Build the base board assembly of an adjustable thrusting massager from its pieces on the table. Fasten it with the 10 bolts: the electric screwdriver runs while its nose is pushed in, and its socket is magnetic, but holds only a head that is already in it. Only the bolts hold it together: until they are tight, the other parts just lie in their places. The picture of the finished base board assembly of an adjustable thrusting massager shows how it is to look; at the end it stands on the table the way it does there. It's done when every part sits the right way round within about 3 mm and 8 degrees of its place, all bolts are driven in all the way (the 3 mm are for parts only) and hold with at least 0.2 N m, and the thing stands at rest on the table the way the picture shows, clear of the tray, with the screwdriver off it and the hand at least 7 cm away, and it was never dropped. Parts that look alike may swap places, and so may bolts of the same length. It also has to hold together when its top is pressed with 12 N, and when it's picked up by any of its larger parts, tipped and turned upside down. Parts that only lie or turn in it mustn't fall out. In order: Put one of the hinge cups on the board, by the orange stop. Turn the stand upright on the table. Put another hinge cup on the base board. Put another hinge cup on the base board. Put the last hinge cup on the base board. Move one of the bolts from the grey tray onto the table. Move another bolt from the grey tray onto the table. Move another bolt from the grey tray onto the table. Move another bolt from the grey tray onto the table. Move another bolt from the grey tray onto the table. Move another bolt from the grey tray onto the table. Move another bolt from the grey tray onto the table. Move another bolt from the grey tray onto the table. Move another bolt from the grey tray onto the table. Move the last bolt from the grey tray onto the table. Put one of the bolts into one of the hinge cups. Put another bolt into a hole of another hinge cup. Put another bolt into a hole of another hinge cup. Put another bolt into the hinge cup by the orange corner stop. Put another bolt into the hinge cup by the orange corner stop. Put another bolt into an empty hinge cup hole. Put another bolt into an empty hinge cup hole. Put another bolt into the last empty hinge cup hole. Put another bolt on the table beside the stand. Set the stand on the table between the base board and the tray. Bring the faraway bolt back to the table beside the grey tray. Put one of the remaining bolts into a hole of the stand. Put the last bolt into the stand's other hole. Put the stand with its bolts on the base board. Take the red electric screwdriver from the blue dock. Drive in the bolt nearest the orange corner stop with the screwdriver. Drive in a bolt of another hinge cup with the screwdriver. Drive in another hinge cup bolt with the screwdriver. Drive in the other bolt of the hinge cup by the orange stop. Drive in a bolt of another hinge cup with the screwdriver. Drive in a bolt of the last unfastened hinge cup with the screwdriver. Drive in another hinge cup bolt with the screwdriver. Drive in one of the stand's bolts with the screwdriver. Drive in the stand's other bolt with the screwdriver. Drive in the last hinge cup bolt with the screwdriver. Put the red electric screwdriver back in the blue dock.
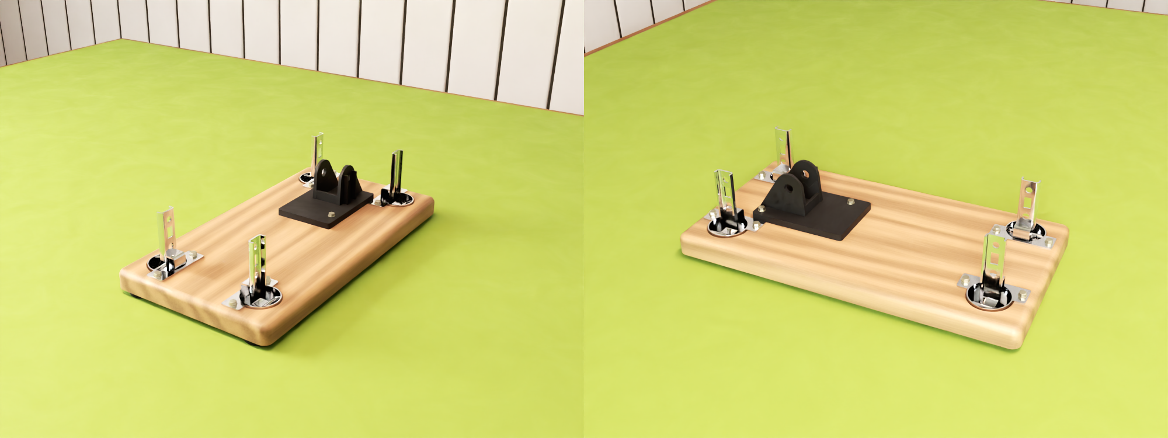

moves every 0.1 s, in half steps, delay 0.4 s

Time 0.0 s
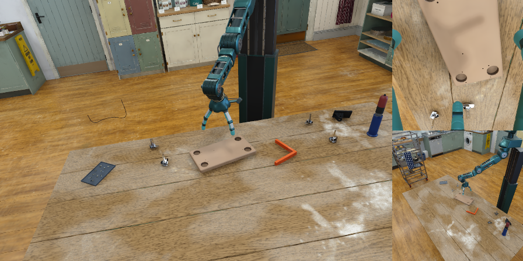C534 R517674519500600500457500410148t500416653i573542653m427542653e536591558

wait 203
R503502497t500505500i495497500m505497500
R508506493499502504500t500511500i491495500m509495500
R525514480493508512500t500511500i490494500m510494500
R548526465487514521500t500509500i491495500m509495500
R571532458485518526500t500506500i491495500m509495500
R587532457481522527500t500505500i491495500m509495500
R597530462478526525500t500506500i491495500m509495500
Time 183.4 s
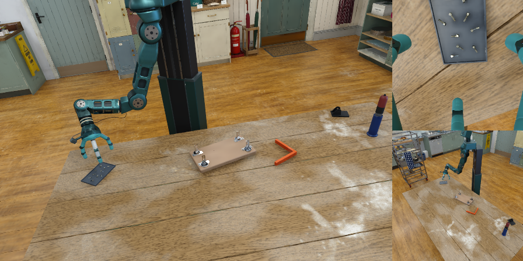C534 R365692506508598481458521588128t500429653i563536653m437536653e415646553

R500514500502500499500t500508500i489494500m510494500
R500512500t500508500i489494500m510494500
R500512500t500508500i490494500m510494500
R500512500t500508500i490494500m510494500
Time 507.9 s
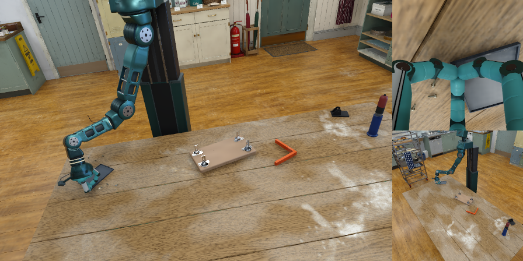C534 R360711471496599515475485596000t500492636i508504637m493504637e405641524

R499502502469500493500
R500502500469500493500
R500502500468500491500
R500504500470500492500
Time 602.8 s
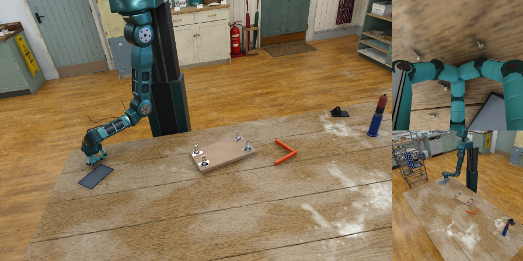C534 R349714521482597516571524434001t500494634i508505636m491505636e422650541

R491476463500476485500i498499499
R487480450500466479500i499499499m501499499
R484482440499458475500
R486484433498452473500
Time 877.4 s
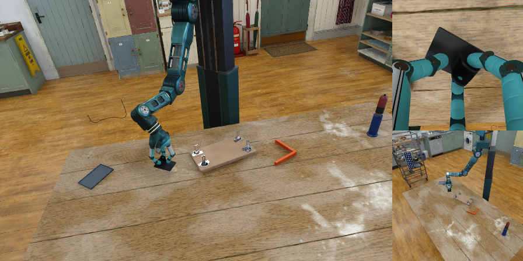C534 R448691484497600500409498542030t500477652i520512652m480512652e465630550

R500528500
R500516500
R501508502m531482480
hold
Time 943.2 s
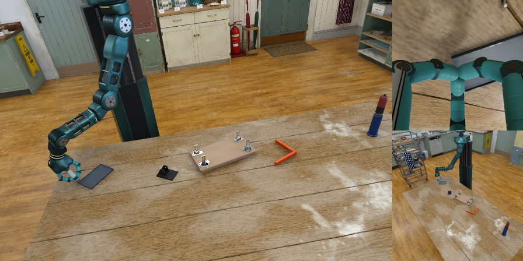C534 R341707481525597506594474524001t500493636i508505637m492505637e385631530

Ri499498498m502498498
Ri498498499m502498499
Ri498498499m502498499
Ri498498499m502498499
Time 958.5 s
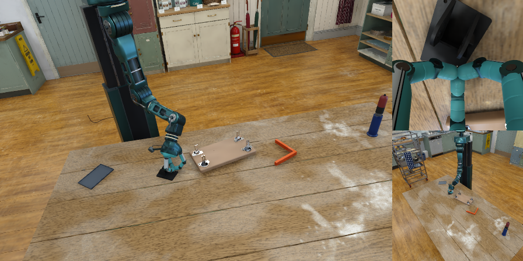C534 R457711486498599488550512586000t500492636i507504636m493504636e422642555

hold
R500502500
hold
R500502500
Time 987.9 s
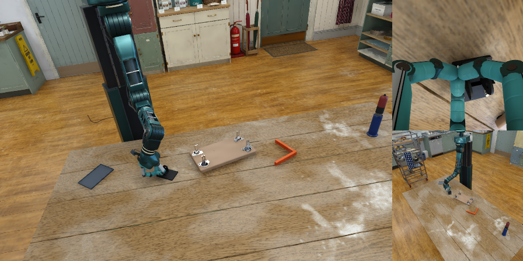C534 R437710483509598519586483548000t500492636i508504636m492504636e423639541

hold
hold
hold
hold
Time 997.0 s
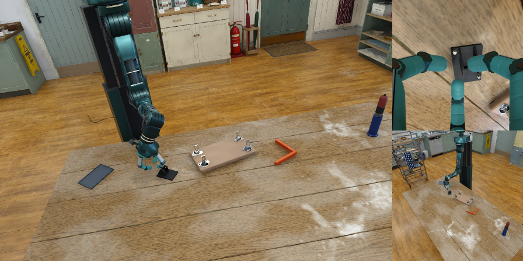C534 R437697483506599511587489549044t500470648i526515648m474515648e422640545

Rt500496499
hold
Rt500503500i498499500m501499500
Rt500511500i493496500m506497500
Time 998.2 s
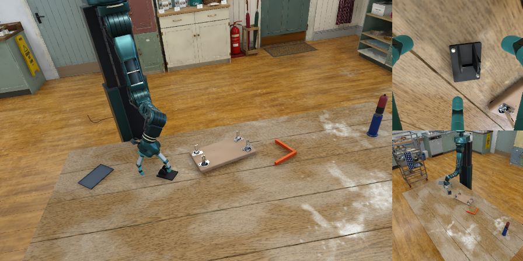C534 R439697483505599510586491550121t500431653i558534653m440535653e422640545

R520494502494496502500t500508500i490494500m510494500
R520494502496496501500t500508500i490494500m510494500
R520496502496496501500t500508500i490494500m510494500
R518496503494496502500t500508500i491495500m511494500
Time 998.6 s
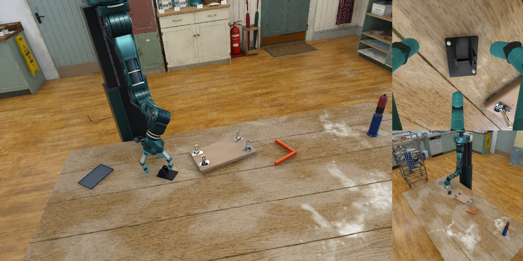C534 R443696484503600506585494553098t500438653i546527653m451528653e423640547

R515498502495496504500t500510500i495497500m506497500
R511502501t500512500i497498500m505497500
R506506500498498501500t500512500m504498500
R502508501t500504499i493496498m508495498
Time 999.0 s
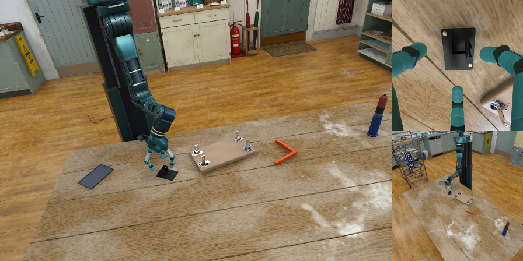C534 R447695484502600502583497556073t500449653i534520653m463522653e424640547

R501508502t500511496i484491494m518490494
Rt500503500i501500500m500500499
R500502500m495503502
Rm491505503
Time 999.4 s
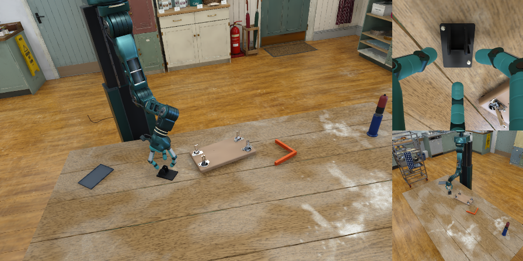C534 R449696484500600500582500557055t500462653i530517653m469518653e425640548

Rt500499500
hold
hold
hold
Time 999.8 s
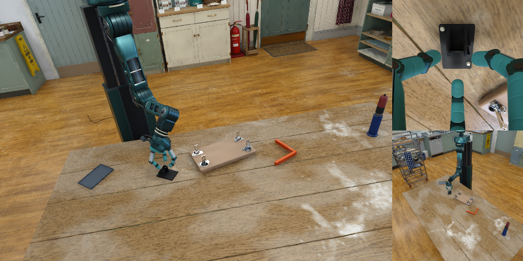C534 R449696484500600500582500557048t500466653i527516652m473516652e424640548

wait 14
R500502500
R501510502
R501520502
R498524501
R498522501
R500522500
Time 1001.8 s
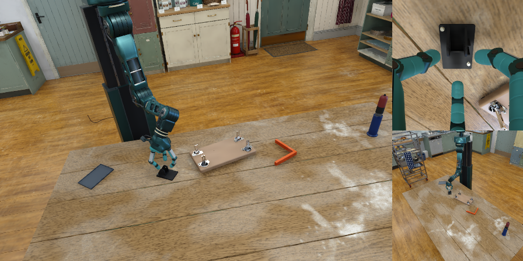C534 R449697484500600500582500557052t500465652i529517652m471517653e424640548

R502520499
R502516499499500498500
R500514500
hold
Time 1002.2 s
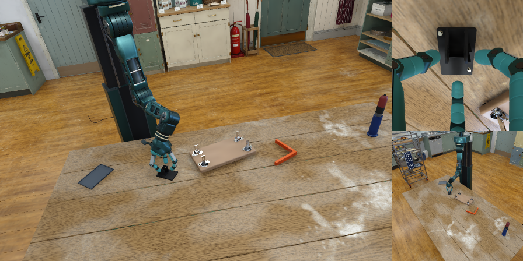C534 R449702485500600500582500557052t500465652i529517652m471517653e424640548

hold
Rm501500500
Rt500501500i499499500m502499500
Rt500507498i491495497m510494497
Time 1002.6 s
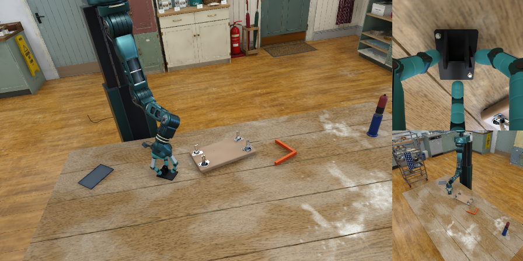C534 R449705485501600500582499557052t500465652i529517652m471517653e424640548

Rt500516495i480489492m520489492
Rt500522491i473484486m527484485
Rt500496502i506503503m493504503
Rt500494503i510505504
Rt500493503i511506504
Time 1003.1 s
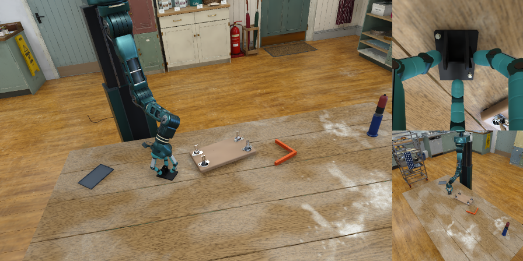C534 R449705485501600500582499557041t500470651i525514651m476514651e424640548

Rt500497501
Ri501500500
Rt500501500i498499500
Rt500505500i496498500m504498500
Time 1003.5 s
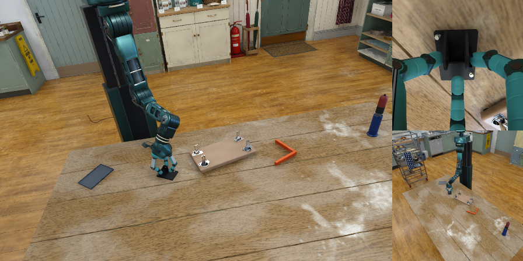C534 R449705485501600500582499557041t500469652i526515652m478513652e424640548

Rt500506500i495497500m505497500
R499500498t500506500i495497500
Rt500506500i495497500m504498500
Rt500502499i498499499m502499499
Rt500505498i494497498m505497498
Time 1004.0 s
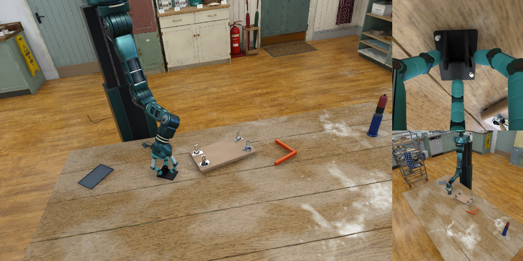C534 R449705485501600500582499557046t500469653i528516653m474515653e424640548

Ri494497497
Rt500505498i493496497m505497498
hold
hold
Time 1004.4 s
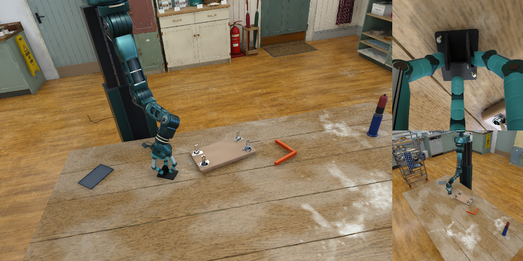C534 R449705484501600500582499557035t500474653i524514653m479512653e424640548

hold
hold
hold
hold
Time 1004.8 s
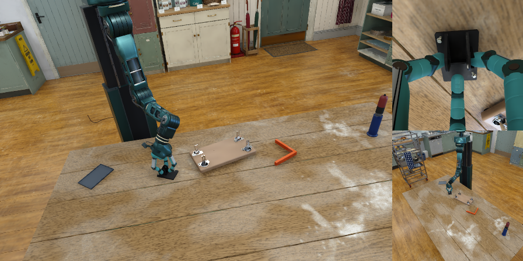C534 R449705484501600500582499557030t500475652i523513652m484509650e424640548

hold
Ri495497498
hold
hold
hold
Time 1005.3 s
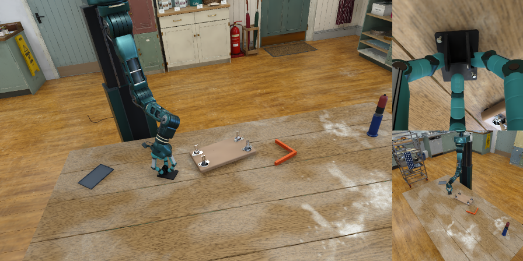C534 R449705484501600500582499557029t500475652i523513652m485509650e424640548

hold
R500496500
R500488500
R502480501
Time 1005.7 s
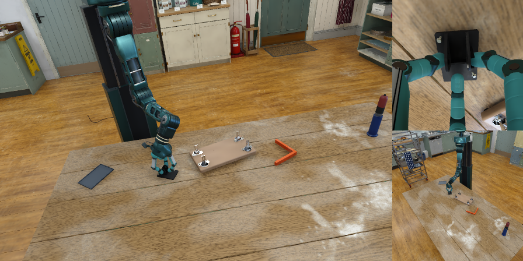C534 R449705484501600500582499557029t500475652i523513652m485509650e424640548

R505474503
R510470505500496500500t500503499i496498499
R519470507500490500500
R526470509501488502500
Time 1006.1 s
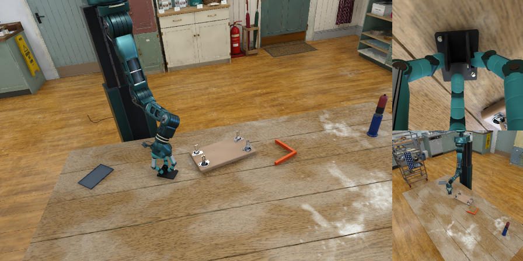C534 R449704484501600500582499557029t500475652i523513652m485509650e424640548

R529466512500488500500i496498499
R529466512500488500500
R529468512502486499500t500503499
R531466512502486499500
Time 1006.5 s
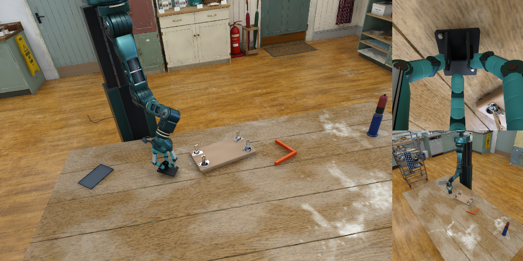C534 R451698485501600500580499560025t500478651i520512651m485509650e425641549

R531466514500486500500
R531468514500486500500
R532468515500486500500
R534470515500484500500m501499500
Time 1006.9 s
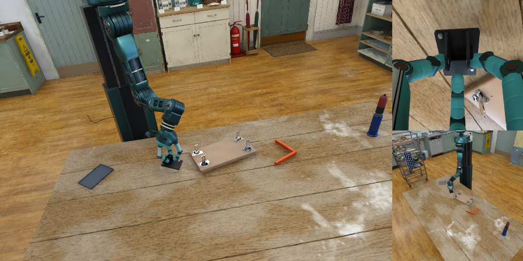C534 R458691488501600500574500568025t500478651i520511652m485509650e426640549

R536472514500484500500
R536474516500484500500
R538478516502484499500t500503500i496497498
R539482518502482499500
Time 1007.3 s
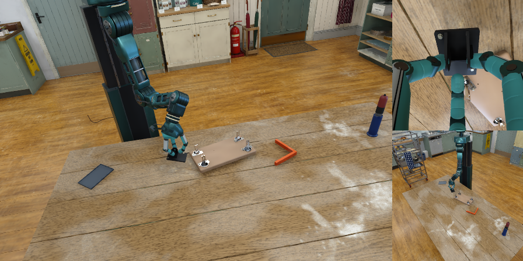C534 R464684491500600500566500575025t500478651i520511652m485509650e429640549

R539488518500482500500
R541494519500480500500
R545496518500480500500t500502499i497498499m499501501
R545500518501482498500t500501499i498499499m498501501
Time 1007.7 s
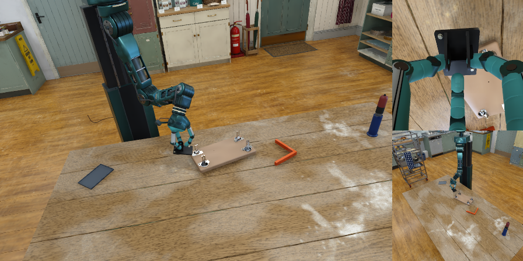C534 R472678495500600500556500583024t500478651i520511652m486508650e432639548

R543506518501482498500m497502502
R543510516500480500500t500501500i499499500
R541510517500480500500i498499499m499501500
R539512518500482500500m501500499
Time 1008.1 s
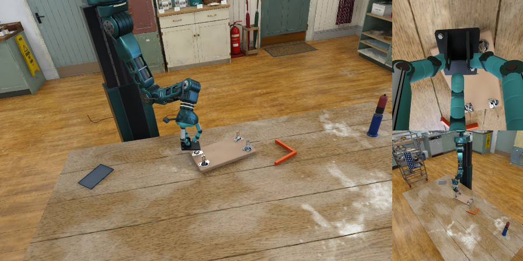C534 R482676499500600500544500590024t500478652i520512652m486508650e436638549

R534516517499486498500
R531516514499486498500
R528514510500488500500i499499500m499501501
R524512510500490500500
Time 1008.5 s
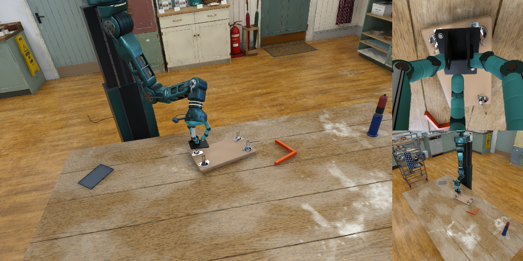C534 R491678502500600500530500595027t500478652i520512652m483510652e440637549

R519510509499490498500t500501500
R517510507499492498500
R512512505500496500500
R506516500500498500500i499500500
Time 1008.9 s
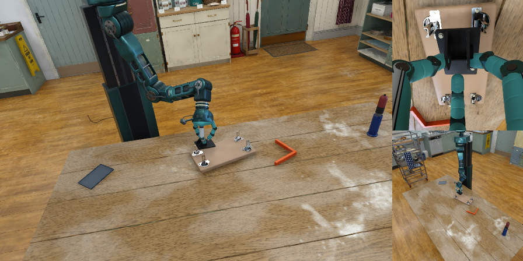C534 R498681505500600500520500598027t500478652i520512652m484509651e443636550

R500524500
R498532501
R498534501
R500534500
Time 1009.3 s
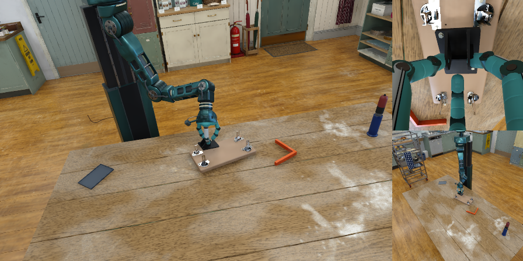C534 R502684507501600500514500599027t500478653i520512652m483510652e444636550

R501534502
R501528502
R500518500
R500508500
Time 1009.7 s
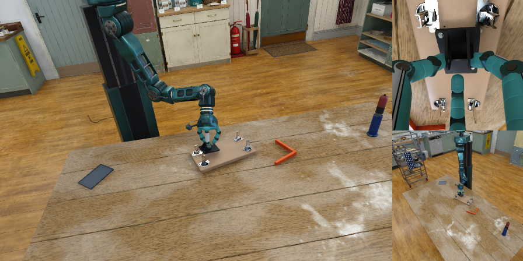C534 R502690507500600500514500599028t500478653i521512653m483510652e443636550

R500502500
hold
R500500500
hold
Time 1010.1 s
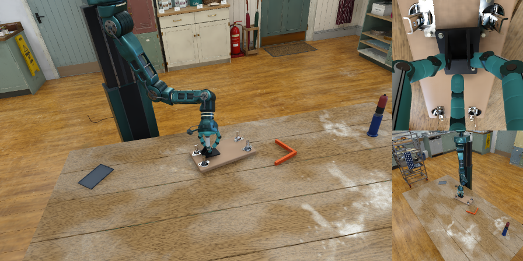C534 R502696507500600500514500599028t500478653i521512653m483510652e443636551

hold
hold
hold
hold
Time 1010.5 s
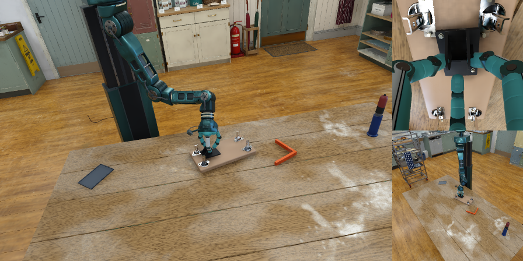C534 R502697507501600500514500599028t500478653i521512653m483510652e443636551

hold
hold
hold
hold
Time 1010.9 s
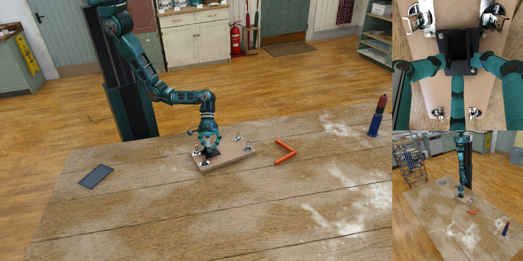C534 R502697507501600500514500599028t500478653i521512653m483510652e443636551

hold
hold
hold
hold
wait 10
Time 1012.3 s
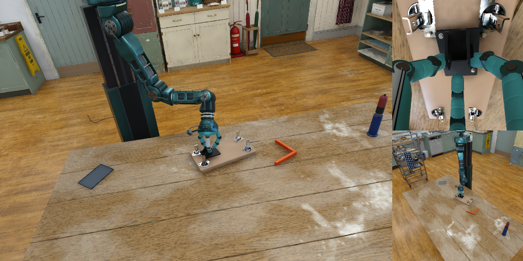C534 R502697507501600500514500599028t500478653i521512653m483510652e443636551

hold
hold
hold
hold
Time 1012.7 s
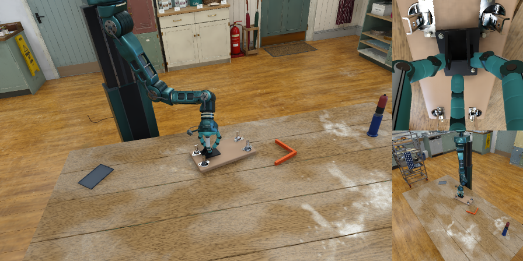C534 R502697507501600500514500599028t500478653i521512653m483510652e443636551

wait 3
R499500498501502498500
R495500497501506489500
R493498496501510483500
R493498496501510481500
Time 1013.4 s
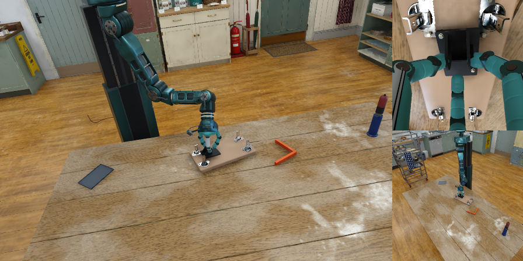C534 R502697507501600500514500599028t500478653i521512653m483510652e443636551

R494498495501508483500
R498502499
R500506500499502498500
R502508499
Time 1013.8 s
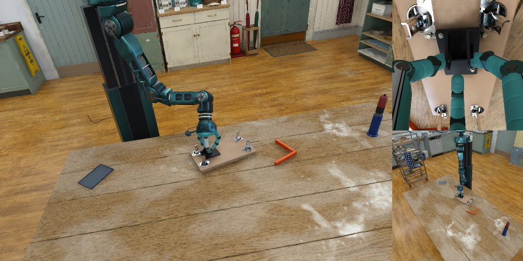C534 R502697507508600501518498598028t500478653i521512653m483510652e440637551

R500506500
R500506500
hold
R500502500
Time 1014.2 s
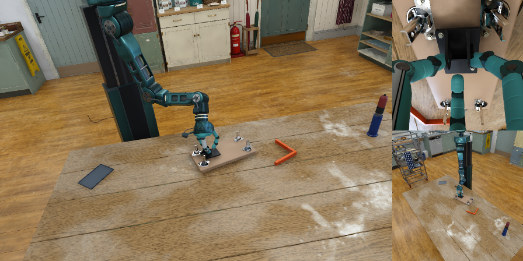C534 R501697506515599500522496598028t500478653i521512653m483510652e437639552

Rt500500499m498501500
hold
hold
Rt500504499i495497498m504498499
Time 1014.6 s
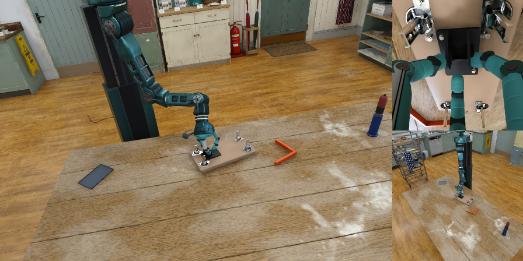C534 R501698506515599500522497598028t500478653i521512653m483510652e437638552

Rt500505499i493496498
Rt500505499m506497498
Ri495497498
Rt500503499i496498498m501500500
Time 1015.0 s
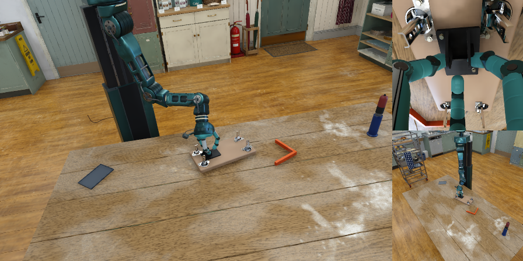C534 R501698506515599500522497598030t500477652i521512653m481511652e437638552

Rt500502499i497498499m498501501
Ri498499499
Rt500502500m498501501
Rt500501500m497502501
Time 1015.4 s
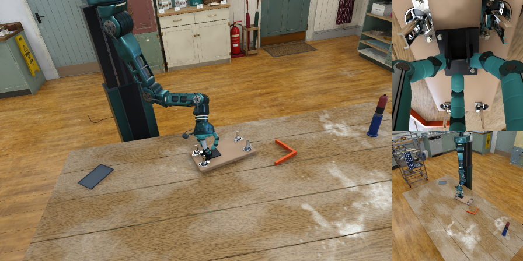C534 R501698506515599500522497598024t500478652i520511652m486508650e437638552

Ri498499500m498501501
hold
Rt500501500i499499500
Rt500501500i499499500
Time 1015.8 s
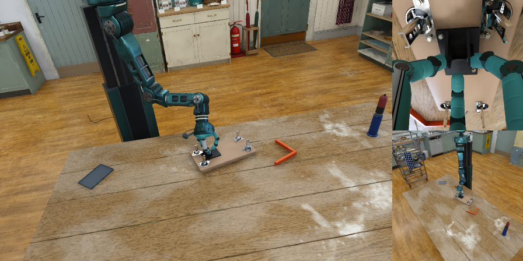C534 R501698506515599500522497598025t500478652i521512652m485509651e437638552

Rt500499500i500500499m499501500
Rt500498500i501501500m497502500
hold
hold
